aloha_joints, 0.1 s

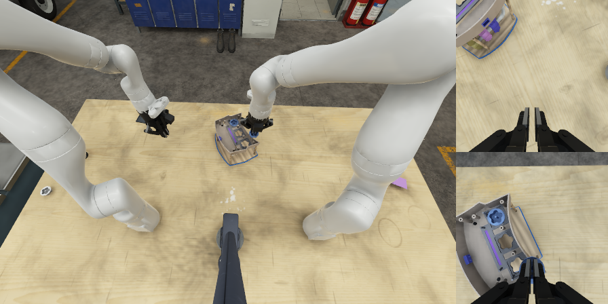R joints 49 19 11 113 6 39 -44, 404 -84 170, 20 0 -98, -1 -100 -1, 3. L joints -25 17 -30 119 -1 50 109, 371 285 171, -7 -16 -99, -92 39 0, 8. Camera -93 3 810, 51 2 -86, 5 -100 0
[-0.443, 0.302, -0.529, 2.071, -0.016, 0.865, 1.910, 0.09, 0.852, 0.338, 0.184, 1.971, 0.098, 0.681, -0.763, 0.03]

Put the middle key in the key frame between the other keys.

[-0.580, 0.265, -0.493, 2.122, -0.043, 0.858, 2.026, 0.11, 0.899, 0.359, 0.150, 1.973, 0.118, 0.648, -0.755, 0.00]
